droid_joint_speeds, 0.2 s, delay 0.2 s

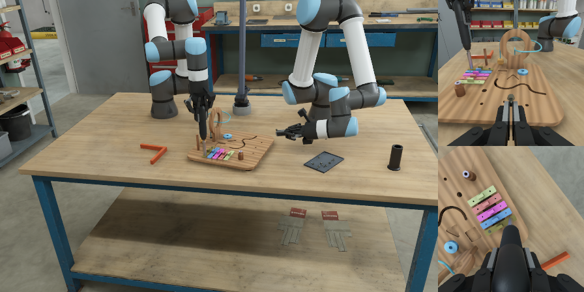R joints 22 15 94 109 90 155, 544 -74 210, 0 0 -100, 74 -68 0, 30. L joints -26 20 125 76 38 17, 444 241 99, -17 -96 -22, -98 18 0, 3. Camera 1915 318 796, -87 -21 -46, -21 98 -5

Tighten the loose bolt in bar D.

[0.00, 0.00, 0.00, 0.00, 0.00, 0.00, 0.76, 0.00, 0.00, 0.00, 0.00, 0.00, 0.00, 1.00]
